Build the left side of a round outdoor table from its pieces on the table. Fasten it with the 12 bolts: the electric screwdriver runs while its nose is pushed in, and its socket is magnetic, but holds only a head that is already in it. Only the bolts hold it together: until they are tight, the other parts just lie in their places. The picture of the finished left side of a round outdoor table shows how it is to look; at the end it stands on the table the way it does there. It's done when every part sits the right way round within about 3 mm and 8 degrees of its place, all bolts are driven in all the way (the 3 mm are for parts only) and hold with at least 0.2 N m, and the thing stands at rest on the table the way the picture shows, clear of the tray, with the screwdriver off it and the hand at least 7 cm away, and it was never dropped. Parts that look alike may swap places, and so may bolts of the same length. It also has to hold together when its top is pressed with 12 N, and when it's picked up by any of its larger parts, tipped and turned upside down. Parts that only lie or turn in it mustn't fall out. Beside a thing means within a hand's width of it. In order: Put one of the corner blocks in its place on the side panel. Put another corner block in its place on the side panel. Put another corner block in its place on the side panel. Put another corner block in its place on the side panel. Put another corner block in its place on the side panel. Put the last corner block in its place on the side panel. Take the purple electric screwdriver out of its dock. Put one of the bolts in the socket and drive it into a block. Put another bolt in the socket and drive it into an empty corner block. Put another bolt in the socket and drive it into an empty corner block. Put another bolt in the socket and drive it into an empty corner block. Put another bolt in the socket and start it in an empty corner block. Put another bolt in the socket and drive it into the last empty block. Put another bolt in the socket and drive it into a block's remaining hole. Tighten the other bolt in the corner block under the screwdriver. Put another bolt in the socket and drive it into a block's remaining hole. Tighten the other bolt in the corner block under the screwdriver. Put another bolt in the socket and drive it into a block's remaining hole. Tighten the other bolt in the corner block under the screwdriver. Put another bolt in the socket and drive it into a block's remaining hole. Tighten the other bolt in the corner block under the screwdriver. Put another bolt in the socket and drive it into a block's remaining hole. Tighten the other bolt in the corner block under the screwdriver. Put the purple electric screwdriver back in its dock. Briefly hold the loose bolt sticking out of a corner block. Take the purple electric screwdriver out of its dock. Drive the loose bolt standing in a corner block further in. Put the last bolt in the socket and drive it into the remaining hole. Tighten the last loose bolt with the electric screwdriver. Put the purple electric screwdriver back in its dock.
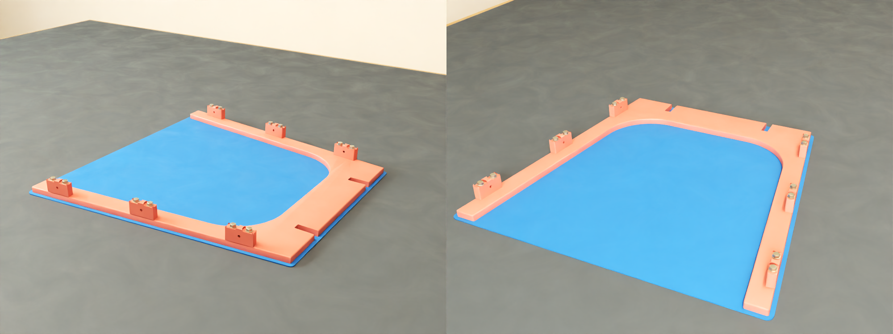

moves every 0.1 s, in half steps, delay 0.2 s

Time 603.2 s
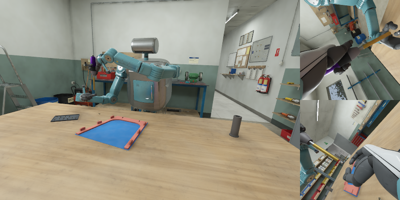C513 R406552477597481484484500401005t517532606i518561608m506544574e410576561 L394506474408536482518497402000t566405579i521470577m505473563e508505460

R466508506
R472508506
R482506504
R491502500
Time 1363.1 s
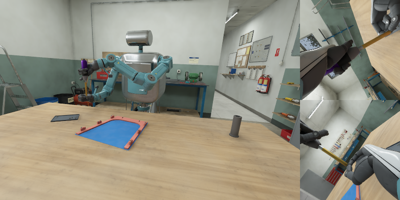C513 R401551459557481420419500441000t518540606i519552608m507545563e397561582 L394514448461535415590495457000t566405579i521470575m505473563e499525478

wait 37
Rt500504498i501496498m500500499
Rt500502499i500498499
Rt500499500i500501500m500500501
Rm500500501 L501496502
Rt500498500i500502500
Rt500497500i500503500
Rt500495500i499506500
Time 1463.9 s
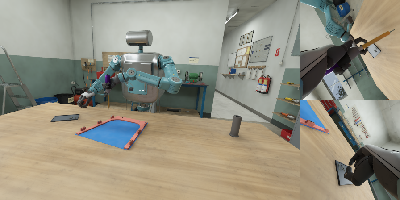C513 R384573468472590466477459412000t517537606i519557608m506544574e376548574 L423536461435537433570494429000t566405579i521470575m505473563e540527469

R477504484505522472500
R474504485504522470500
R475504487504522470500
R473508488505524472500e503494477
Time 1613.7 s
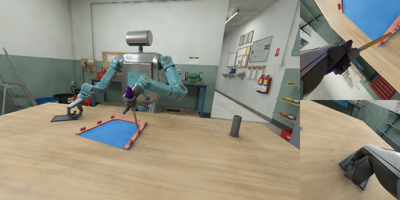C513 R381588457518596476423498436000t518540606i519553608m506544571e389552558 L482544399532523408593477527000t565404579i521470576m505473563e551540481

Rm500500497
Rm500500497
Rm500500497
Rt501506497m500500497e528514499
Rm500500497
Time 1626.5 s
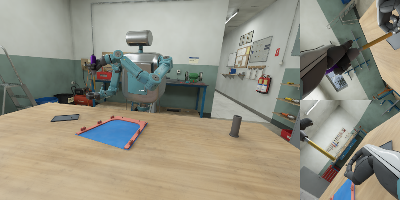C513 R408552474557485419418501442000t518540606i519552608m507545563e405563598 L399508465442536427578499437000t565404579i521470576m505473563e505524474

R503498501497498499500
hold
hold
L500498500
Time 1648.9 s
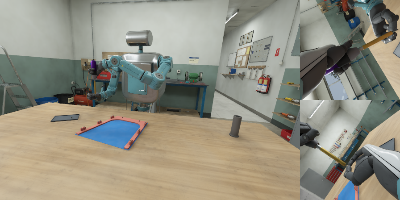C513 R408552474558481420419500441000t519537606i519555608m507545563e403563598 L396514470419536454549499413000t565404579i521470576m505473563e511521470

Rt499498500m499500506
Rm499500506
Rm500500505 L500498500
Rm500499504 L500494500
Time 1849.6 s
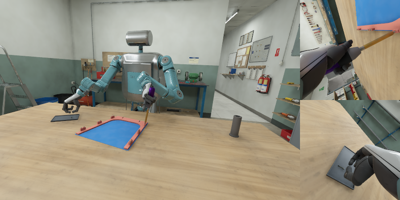C513 R374580459501600492404499473000t518537606i519558608m507543574e395546543 L513549425575554461549495587000t565404579i521470576m505473563e549550491

L497502499497514503500
L497502499498514505500
L499500498498514505500
L497500497497514503500
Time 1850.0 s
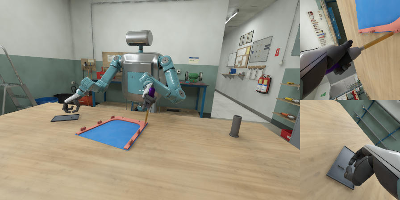C513 R374580459501600492404499473000t518537606i519558608m507543574e395546543 L512549425569554452558498581000t565404579i521470576m505473563e554550493

L497500499497512503500
L497500499499512503500
L497500497499514503500
L497500499497514503500
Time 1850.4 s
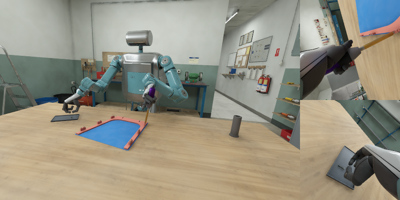C513 R374580459501600491404499473000t518537606i519558608m507543574e395546543 L512549424563554444566501575000t565404579i521470576m505473563e559549495

L497500499497514503500
L497500499497514503500
L497500499497514503500
L497500499497514503500
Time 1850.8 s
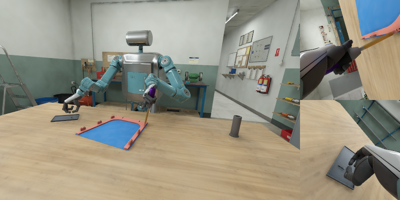C513 R374580459501600492404499473000t518537606i519558608m507543574e395546543 L511549423556554437573504568000t565404579i521470576m505473563e564548496

L497500499499514503500
L495498498499514503500
L495498498497514503500
L496498500497512503500
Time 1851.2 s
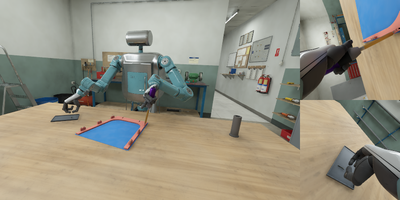C513 R374580459501600492404499473000t518537606i519558608m507543574e395546543 L510549422548554431579507560000t565404579i521470576m505473563e569546498

L498498501499508503500
hold
hold
hold
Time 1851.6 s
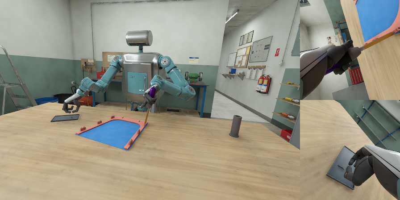C513 R374580459501600492404499473000t518537606i519558608m507543574e395546543 L509549422542553426584509554000t565404579i521470576m505473563e572545499

Le470536526
hold
hold
hold
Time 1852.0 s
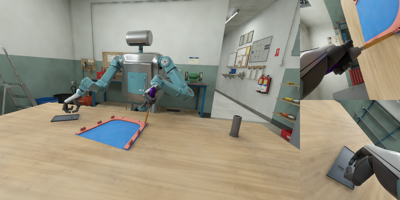C513 R374580459501600492404499473000t518537606i519558608m507543574e395546543 L509549422542553426584509554000t565404579i521470576m505473563e568549502

hold
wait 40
L498500501501502502500
L498500501499508503500
L497500499499514503500
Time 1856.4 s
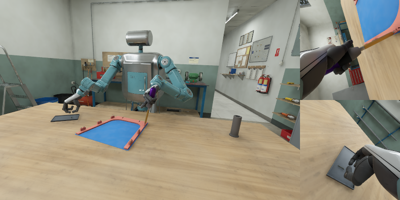C513 R374580459501600492404499473000t518537606i519558608m507543574e395546543 L509549422542553426584509554000t565404579i521470576m505473563e569549502

L496500500498516505500
L497500499498516505500
L496500500497516503500
L496498500497518503500
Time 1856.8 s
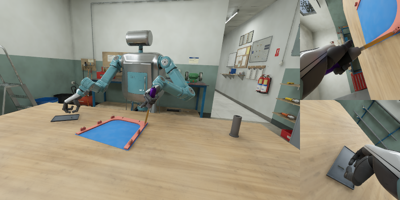C513 R374580459501600492404499473000t518537606i519558608m507543574e395546543 L508549421532552421589512544000t565404579i521470576m505473563e574546504

L496498500497518503500
L496498500498516505500
L496500500498516505500
L496498500497518503500
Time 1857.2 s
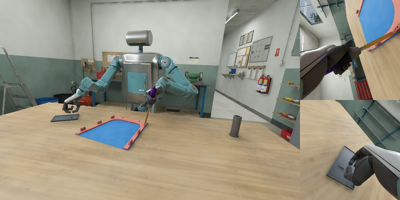C513 R374580459501600492404499473000t518537606i519558608m507543574e395546543 L507549421521550416593515532000t565404579i521470576m505473563e580542505

L496498500497518503500
L496498500498516505500
L496498500498516505500
L496498500497518503500
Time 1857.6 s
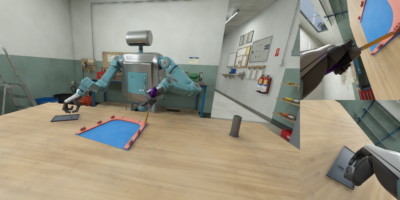C513 R374580459501600492404499473000t518537606i519558608m507543574e395546543 L506549420509548413596518520000t565404579i521470576m505473563e585538505

L496498502497518503500
L496498502497516503500
L496498500497516503500
L496500500500516504500
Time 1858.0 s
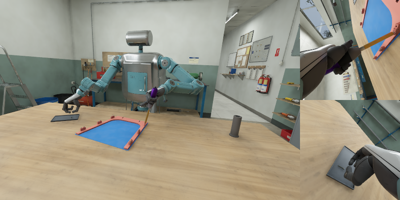C513 R374580459501600492404499473000t518537606i519558608m507543574e395546543 L505548420497545411598521507000t565404579i521470576m505473563e589532505

L496498502498518505500
L496498502497518503500
L496498502497516503500
L496498502499516503500
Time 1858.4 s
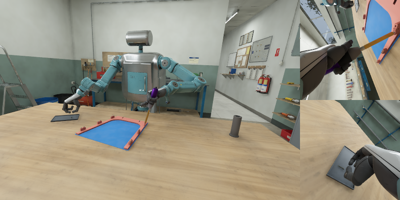C513 R374580459501600492404499473000t518537606i519558608m507543574e395546543 L503548420484542411597523493000t565404579i521470576m505473563e592526503

L496498502499516503500
L496498502497516503500
hold
hold
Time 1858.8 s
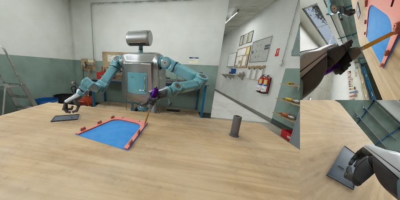C513 R374580459501600492404499473000t518537606i519558608m507543574e395546543 L502548420473539412595525482000t565404579i521470576m505473563e594520500

L500500500
hold
hold
hold
hold
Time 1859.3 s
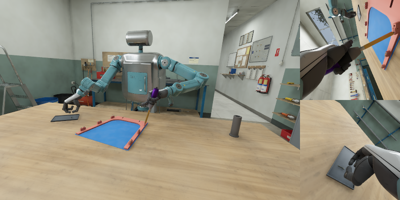C513 R374580459501600492404499473000t518537606i519558608m507543574e395546543 L502548420472539412595525480000t565404579i521470576m505473563e594519500

hold
hold
hold
hold
hold
hold
hold
hold
hold
hold
hold
hold
hold
hold
hold
hold
hold
hold
hold
hold
hold
hold
hold
hold
hold
hold
hold
hold
hold
hold
hold
hold
hold
hold
hold
hold
hold
hold
hold
hold
hold
hold
hold
hold
hold
hold
L499500503
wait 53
L500502500
L502502499
L504502498
hold
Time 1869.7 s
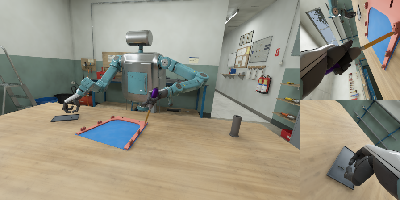C513 R374580459501600492404499473000t518537606i519558608m507543574e395546543 L502548420472539413595525480000t565404579i521470576m505473563e594519500

L500502500
L498504501
L498506501
hold
L500506500
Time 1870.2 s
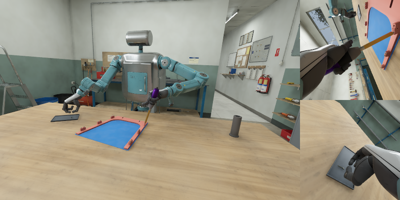C513 R374580459501600491404499473000t518537606i519558608m507543574e395546543 L502548420472540413595525481000t565404579i521470576m505473563e594519500

hold
hold
L498504501
L498502501
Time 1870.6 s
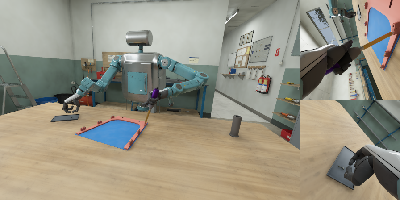C513 R374580459501600491404499473000t518537606i519558608m507543574e395546543 L502548420472540413595525481000t565404579i521471575m505474562e594519500

L500500500
L500498500
hold
hold
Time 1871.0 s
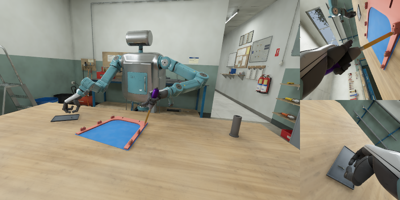C513 R374580459501600492404499473000t518537606i519558608m507543574e395546543 L502548420472540413595525481000t565404579i521470576m505473563e594519500

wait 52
L500498500
L500496500
hold
L500496500
hold
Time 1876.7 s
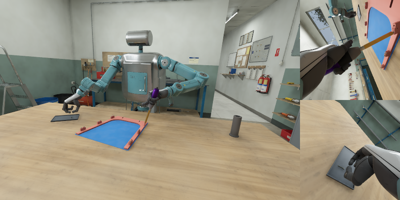C513 R374580459501600492404499473000t518537606i519558608m507543574e395546543 L502548420472540413595525481000t565404579i521470576m505473563e594519500

hold
hold
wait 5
L500496500502500499500
L504500498508476494500
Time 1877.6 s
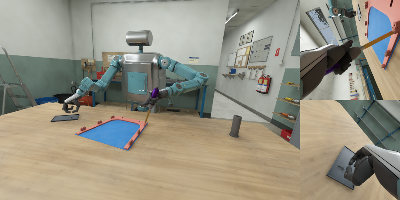C513 R374580459501600492404499473000t518537606i519558608m507543574e395546543 L502548420472539412595525481000t565404579i521470576m505473563e594519500

L512502501515444489500e468588532
L518504505518426486500
L520502506518420486500
L519502509518418486500
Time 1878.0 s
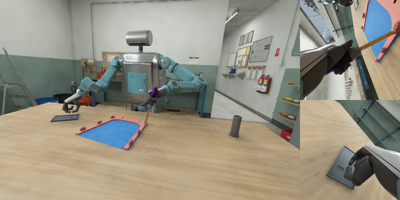C513 R374580459501600492404499473000t518537606i519558608m507543574e395546543 L506548420504547412597519514000t566404579i521470576m505473563e587534504

L516502511520414485500
L513500514522404481500
L511498519524398481500
L504496518516430486500
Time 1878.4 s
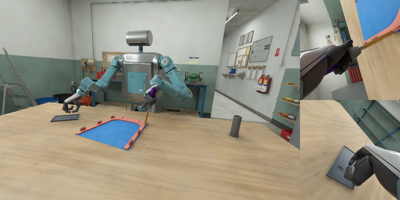C513 R374580459501600492404499473000t518537606i519558608m507543574e395546543 L512549422558555440570503571000t566404579i521470576m505473563e558552499

L496496511506470493500
hold
hold
hold
